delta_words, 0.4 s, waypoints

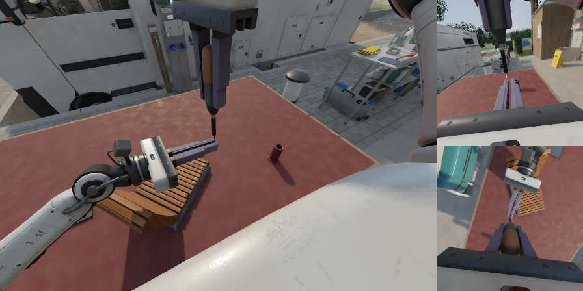R -12 166 270, 0 100 0, -66 0 75, 33. L -18 308 260, 85 16 50, 51 0 -86, 6. Base. Head -25 50. Camera 551, 0 77 64, 100 0 0

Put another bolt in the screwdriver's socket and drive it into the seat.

R left 47 down 97 near 20 cw 17 close 33 L left 142 down 38 away 2 tipnear 13 ccw 1 tipleft 15 open 2 B500500500
